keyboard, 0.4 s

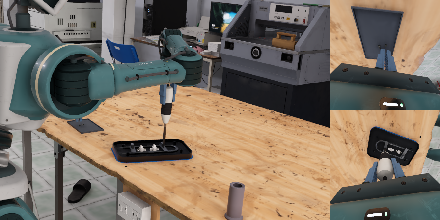R 33 397 1480, 0 100 1, -67 0 -74, 37. L -312 557 1707, -12 96 24, -91 0 -42, 6. Base. Camera 592, 2 28 96, 100 -6 0

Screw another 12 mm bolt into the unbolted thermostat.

R> x37 L> f8 w1 z2
